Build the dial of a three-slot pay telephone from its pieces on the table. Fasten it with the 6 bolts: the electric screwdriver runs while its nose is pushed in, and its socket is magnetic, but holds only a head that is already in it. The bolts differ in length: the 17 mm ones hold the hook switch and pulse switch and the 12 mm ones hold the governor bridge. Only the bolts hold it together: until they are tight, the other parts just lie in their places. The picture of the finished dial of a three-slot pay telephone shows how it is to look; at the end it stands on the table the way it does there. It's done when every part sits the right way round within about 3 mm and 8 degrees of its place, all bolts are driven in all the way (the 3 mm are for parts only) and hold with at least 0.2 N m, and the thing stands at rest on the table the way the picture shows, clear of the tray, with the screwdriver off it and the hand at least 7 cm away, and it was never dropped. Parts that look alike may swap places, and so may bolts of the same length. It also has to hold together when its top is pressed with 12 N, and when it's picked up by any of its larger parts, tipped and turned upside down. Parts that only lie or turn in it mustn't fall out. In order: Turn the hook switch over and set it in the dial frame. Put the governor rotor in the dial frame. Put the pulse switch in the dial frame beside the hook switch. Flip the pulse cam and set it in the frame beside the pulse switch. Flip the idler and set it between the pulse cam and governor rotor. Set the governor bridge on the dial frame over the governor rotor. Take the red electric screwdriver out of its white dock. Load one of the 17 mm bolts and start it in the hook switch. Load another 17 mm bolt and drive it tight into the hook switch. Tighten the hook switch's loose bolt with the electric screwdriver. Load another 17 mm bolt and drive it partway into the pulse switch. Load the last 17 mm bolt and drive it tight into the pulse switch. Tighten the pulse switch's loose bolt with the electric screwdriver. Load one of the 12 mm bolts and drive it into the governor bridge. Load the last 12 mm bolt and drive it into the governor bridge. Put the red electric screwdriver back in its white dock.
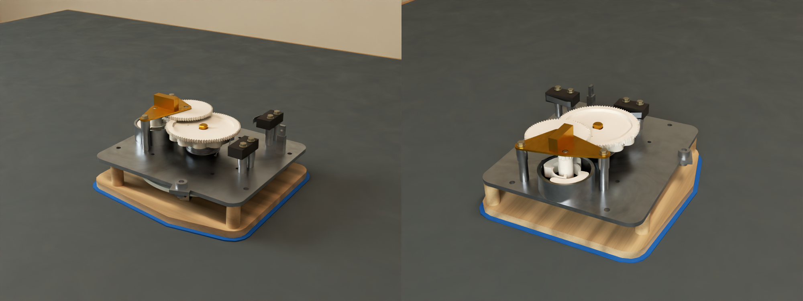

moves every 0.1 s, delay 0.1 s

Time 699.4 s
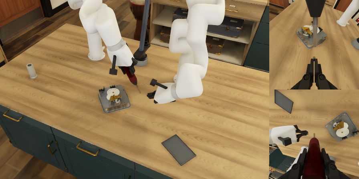C543 R493671470533594510413526542036e438618565 L520713471431558543535476590002e577604522

L486511509
L489508507
L492507506
L496504503
hold
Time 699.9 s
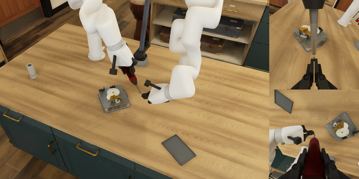C543 R493671470533594510413526542036e438618565 L514718476431558543535475590002e576605520

hold
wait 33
R500500500
R501502500
R501503501
R502503501
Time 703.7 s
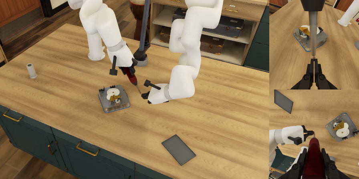C543 R494672470533594510413526542036e438618565 L514718476431558543535475590002e576605520

R502503501 L500499500
R501502501
R501502501
R501500500
R501501500
